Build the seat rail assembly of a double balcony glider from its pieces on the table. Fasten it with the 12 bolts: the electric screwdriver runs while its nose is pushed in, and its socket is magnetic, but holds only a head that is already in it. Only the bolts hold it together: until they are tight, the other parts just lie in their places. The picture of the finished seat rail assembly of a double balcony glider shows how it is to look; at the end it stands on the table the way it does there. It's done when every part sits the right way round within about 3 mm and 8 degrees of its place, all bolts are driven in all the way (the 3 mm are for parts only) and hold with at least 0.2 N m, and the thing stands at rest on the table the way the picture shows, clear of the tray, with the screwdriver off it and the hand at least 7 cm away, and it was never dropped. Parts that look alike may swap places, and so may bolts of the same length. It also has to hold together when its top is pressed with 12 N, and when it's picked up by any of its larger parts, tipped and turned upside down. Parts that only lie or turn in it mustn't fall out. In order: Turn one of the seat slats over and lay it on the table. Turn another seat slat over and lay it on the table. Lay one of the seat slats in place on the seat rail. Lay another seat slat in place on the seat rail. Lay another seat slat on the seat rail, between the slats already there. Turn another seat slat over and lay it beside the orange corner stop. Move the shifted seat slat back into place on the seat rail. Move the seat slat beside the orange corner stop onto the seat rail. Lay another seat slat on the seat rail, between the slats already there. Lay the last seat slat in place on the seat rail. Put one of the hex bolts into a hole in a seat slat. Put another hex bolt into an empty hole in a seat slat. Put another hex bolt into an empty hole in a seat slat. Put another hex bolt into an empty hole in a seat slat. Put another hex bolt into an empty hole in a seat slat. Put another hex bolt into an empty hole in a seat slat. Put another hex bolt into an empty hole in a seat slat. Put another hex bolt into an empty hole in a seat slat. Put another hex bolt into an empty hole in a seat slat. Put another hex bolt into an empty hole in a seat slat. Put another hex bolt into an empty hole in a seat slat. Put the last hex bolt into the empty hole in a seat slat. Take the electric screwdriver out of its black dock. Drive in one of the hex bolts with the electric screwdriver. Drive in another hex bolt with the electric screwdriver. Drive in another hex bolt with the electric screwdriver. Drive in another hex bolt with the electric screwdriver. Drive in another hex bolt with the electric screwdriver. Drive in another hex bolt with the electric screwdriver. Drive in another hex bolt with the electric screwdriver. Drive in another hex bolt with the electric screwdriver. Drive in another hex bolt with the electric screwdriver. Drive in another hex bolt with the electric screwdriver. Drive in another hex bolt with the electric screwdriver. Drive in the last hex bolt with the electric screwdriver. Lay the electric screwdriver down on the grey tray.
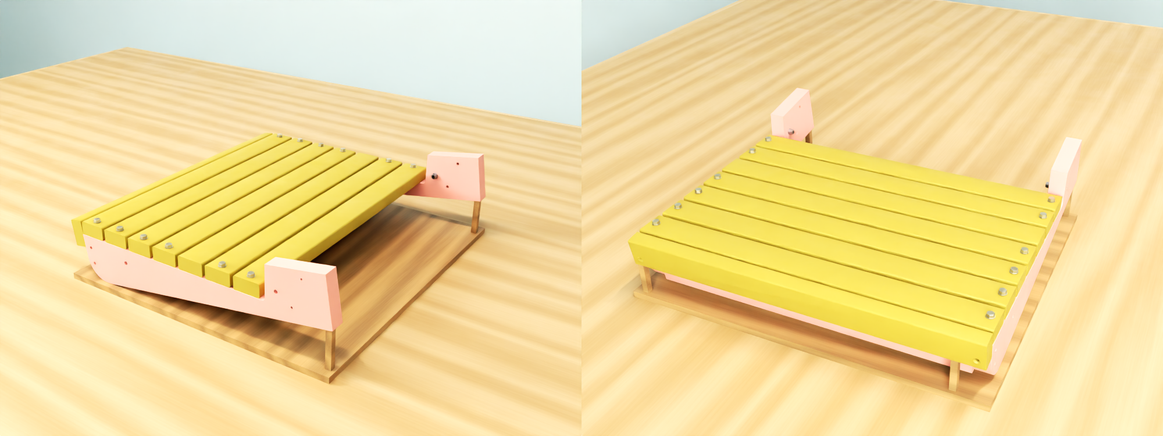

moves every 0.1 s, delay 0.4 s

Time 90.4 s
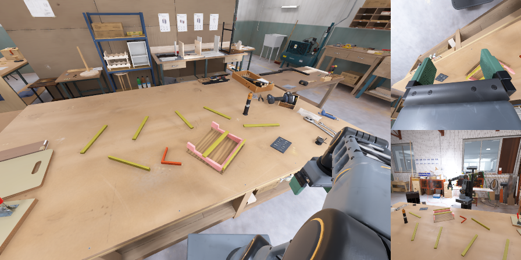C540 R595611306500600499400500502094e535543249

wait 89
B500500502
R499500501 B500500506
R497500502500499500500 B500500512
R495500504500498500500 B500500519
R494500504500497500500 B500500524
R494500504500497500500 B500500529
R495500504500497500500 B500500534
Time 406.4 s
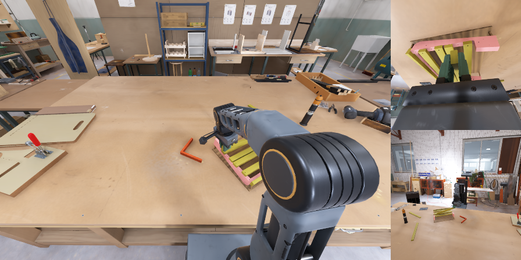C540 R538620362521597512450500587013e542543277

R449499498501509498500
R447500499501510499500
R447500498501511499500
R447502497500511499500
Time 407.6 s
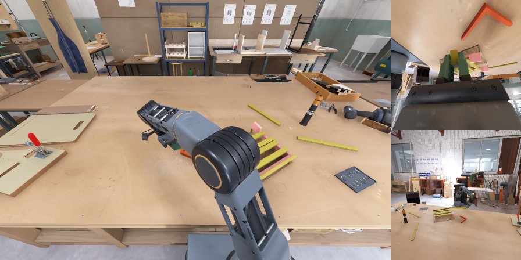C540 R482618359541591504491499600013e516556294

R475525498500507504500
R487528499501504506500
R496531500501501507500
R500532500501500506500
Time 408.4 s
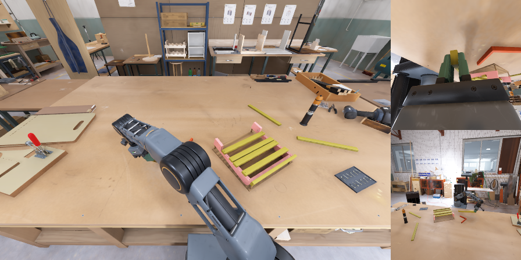C540 R453636356533594495519499598013e498574303

R500513500501500505500
R500509500501500504500
R500508500501500503500
R500507500501500503500
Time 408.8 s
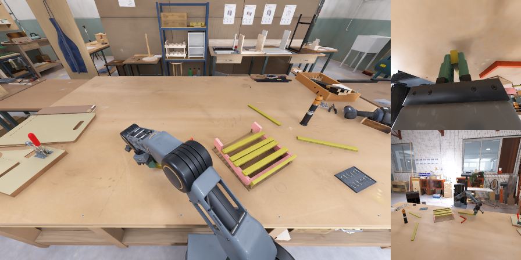C540 R453648356525597496518499598013e499574303

R501505501500500503500
R501503501500500502500
hold
hold
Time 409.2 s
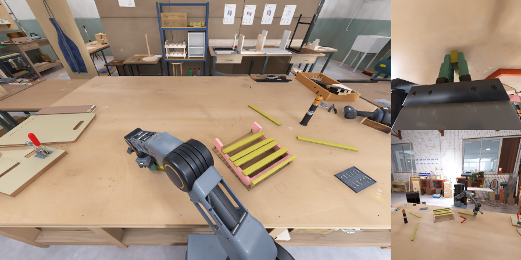C540 R453654356520598497518499598013e500573303

hold
hold
hold
hold
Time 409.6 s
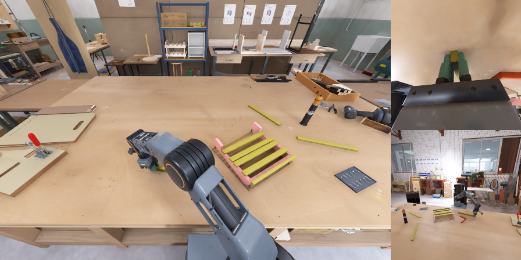C540 R453655356518598497519499598013e500573303

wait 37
R500500500500500501517
hold
hold
hold
hold
R500500500
hold
R500498500
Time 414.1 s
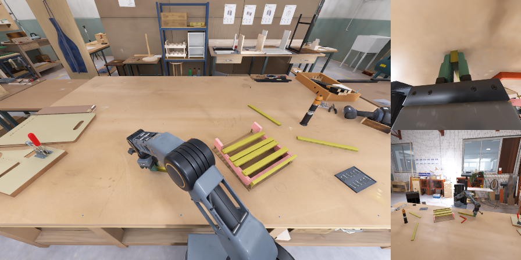C540 R453655356517598497519499598022e500573303

R500494500
R501488500
R503484501500501500516
R507480505500503500500
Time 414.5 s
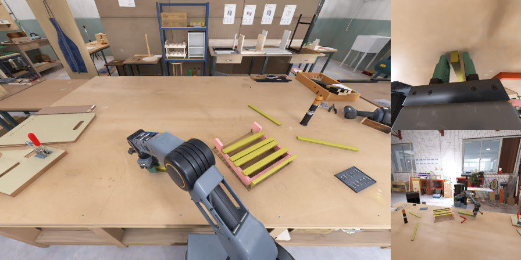C540 R453655356517598497519499598030e500573303

R511478510500506500500
R519479515500509500500
R526482519500512500500
R531487523500514500500
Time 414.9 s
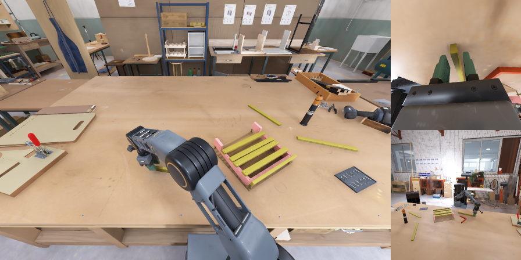C540 R454648357517599497521499598030e502570302

R532494524500514500500
R528500521500512500500
R524504517500510500500
R516506512500506500500
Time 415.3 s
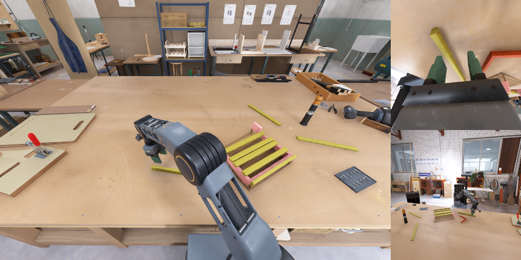C540 R465640365516599494537499593046e508568305

R509505507500503500500
R503503503
R501501501
hold
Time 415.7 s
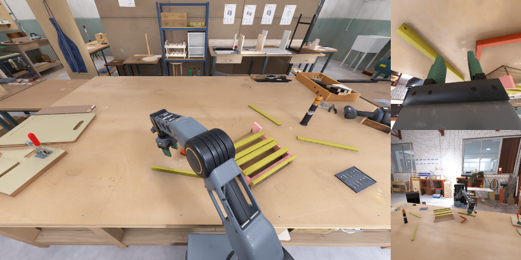C540 R474641372515599492550500587046e512568308

hold
hold
hold
hold
hold
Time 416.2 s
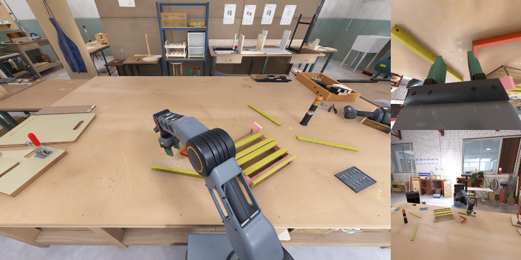C540 R476642373515599492551500586046e513569309

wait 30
R503500495500499500500
R507500488501497501500
R512499479501492504500
R516499473502488506500
R517501472503486507500
R515504473502485507500
R513509477502486506500
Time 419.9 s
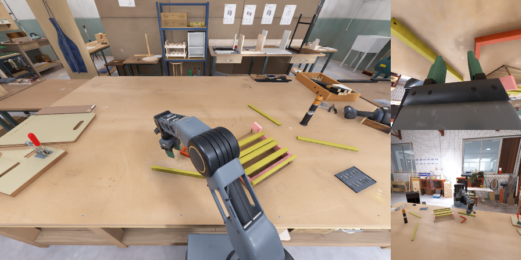C540 R479642368512599494546500589046e516563305

R511514480502489505500
R507517487501493503500
R504518493
R502516499
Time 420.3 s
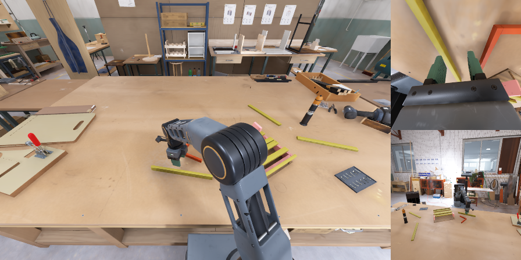C540 R485644357503600499525500597046e523553294

R501511502
R500504504
R500499506
R501497507
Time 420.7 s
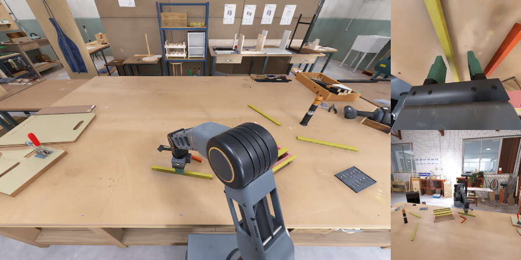C540 R487651353500600500519500598046e524553294

R501498507
R501498505
R501498504
R500500500
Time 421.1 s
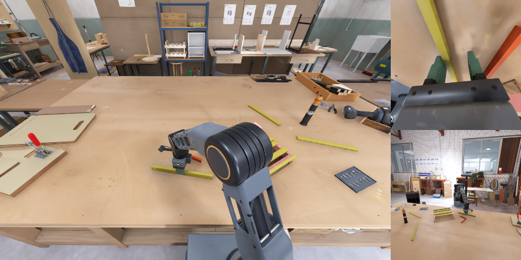C540 R488652355500600500519500598046e523554296

R499503495
R498506494
R499507495
R500507497
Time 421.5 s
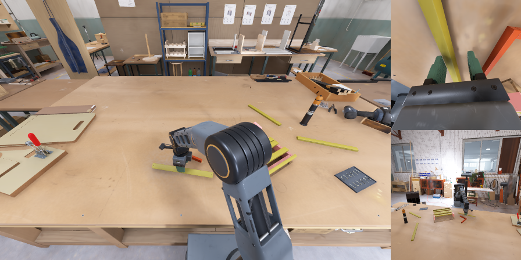C540 R488652357500600500519500598046e523554296

R500506498
hold
R500501500
hold
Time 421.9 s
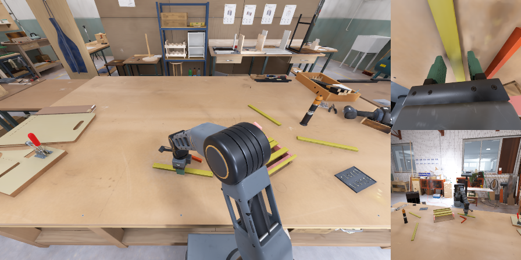C540 R487654354500600500519500598046e523554296

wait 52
R500500500500500500460
R500500500500500500460
R500500500500500500460
hold
hold
R500500500500500500462
hold
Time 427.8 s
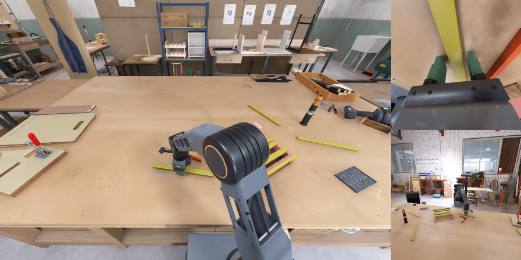C540 R487655354500600500519500598046e522555296

hold
hold
R500498500
R500495500
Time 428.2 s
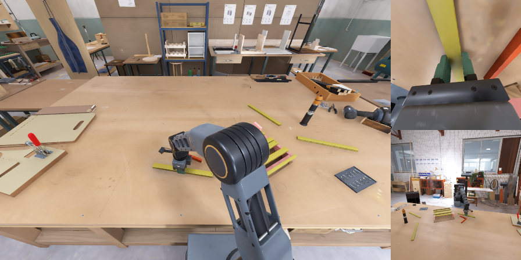C540 R487655354500600500519500598026e522555296

R501490501
R502485501
R504480501500499500500
R508475502500498500500
R513471504500497500500
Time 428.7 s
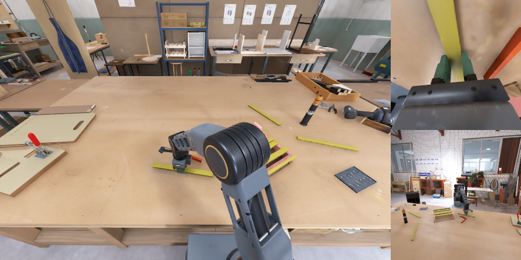C540 R488653354500600500519500598026e523554296

R518469505500497500500
R522469507500495500500
R526469508500494500500
R528473509499493500500
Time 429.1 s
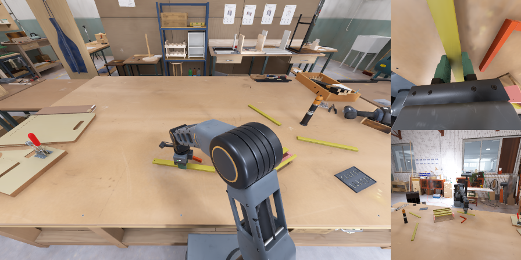C540 R490645355500600500517499598026e526552293

R529476510500493500500
R530480511500493500500
R532482511500492499500
R534484513500492499500
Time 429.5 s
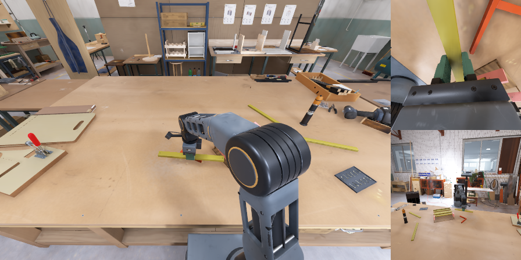C540 R500631358500600501509499600026e532548288

R534486514500492500500
R535489513500492500500
R535491512500492500500
R536493512500492500500
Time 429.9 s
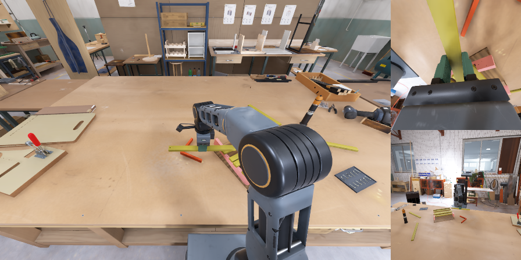C540 R516622364500600500496500600026e538546286

R538496514500492499500
R538498514500491499500
R537499513500491500500
R537500512501492500500
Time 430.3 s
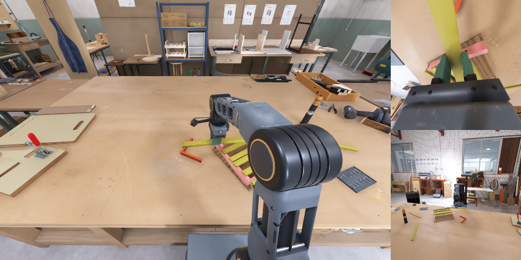C540 R531618369499600500484500599026e542547288

R537504513501492499500
R537507513500492499500
R536510513500492500500
R535513512500492500500
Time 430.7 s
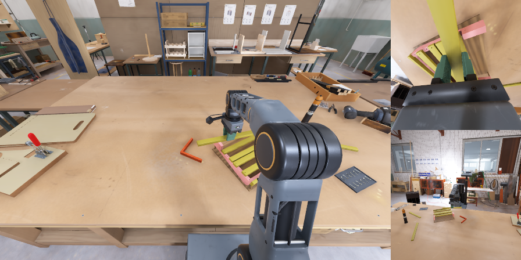C540 R546617374499600500472500596026e545548291

R533516512500492500500
R530519511500494500500
R526521509501495499500
R520522507501497499500
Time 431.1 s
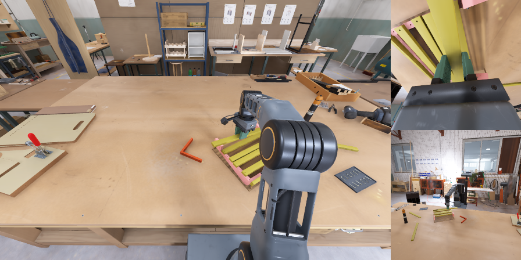C540 R564622380499600500459500591026e551553299

R515521505500498500500
R509519503
R505515501
R502510500
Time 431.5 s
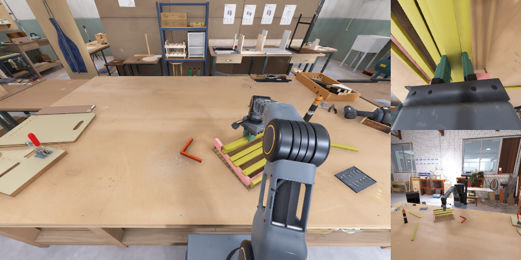C540 R575631384500600500452500588026e556557305

R501505500
R500502500
hold
hold
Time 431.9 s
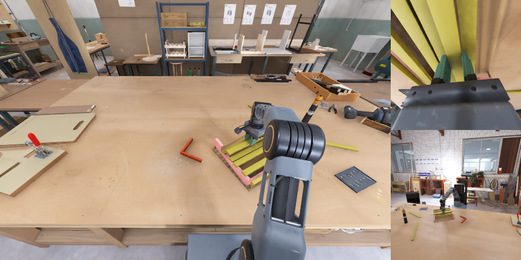C540 R578638385499600500451500587026e558560308

hold
hold
hold
hold
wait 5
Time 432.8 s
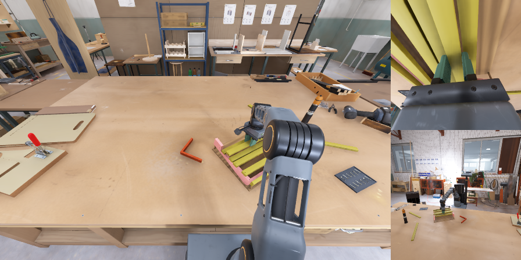C540 R578638385499600500451500587026e558560308

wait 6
R500500500
R500502500
R499504500501500500500
R499505500
R500504500
R500505500
R500504500
R500504500
hold
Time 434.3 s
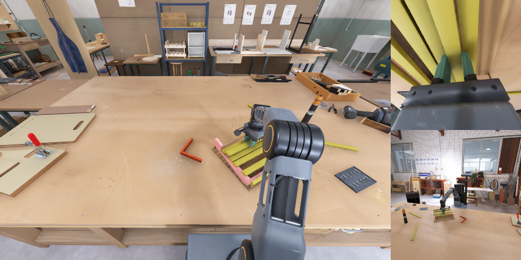C540 R578640385499600501451499587026e558560308

R500500500
hold
hold
hold
